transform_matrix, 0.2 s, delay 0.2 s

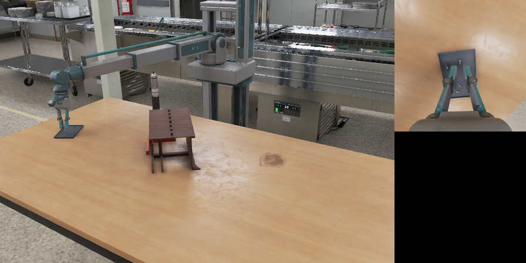R 1055 -225 50, 17 8 -98, 42 -91 -1, 13. Base. Camera 2161 1266 763, -76 -50 -40, -54 84 -3
matrix: 0.891 0.422 0.169 1.055 0.413 -0.907 0.085 -0.225 0.189 -0.006 -0.982 0.050; gripper: 0.013
base: 0.000 0.000 0.000

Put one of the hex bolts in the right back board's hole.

matrix: 0.925 0.331 0.186 1.056 0.323 -0.944 0.073 -0.223 0.200 -0.007 -0.980 0.050
